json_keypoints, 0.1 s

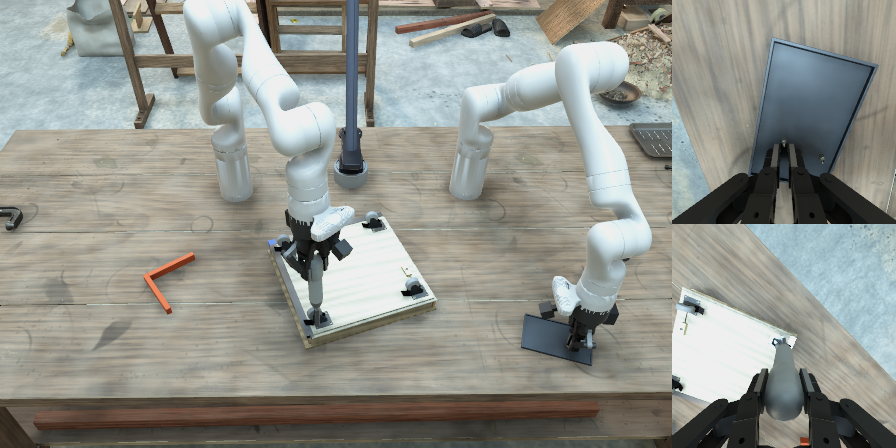R 571 -91 1003, 2 3 -100, 69 -73 -1, 34. L 603 468 789, 0 4 -100, -99 11 0, 8. Camera 1311 -56 1812, -73 1 -69, 1 100 0
{"right": {"points": [568.8, -95.1, 1122.7, 552.8, -71.4, 1003.0, 590.1, -111.0, 1002.5]}, "left": {"points": [602.3, 463.4, 908.5, 588.9, 469.1, 788.5, 616.8, 466.2, 788.6]}}

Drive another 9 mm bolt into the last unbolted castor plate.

{"right": {"points": [567.6, -92.0, 1123.7, 556.1, -72.9, 1003.7, 586.6, -105.4, 1003.9]}, "left": {"points": [602.8, 462.6, 907.8, 588.9, 468.4, 787.9, 617.7, 465.3, 787.9]}}
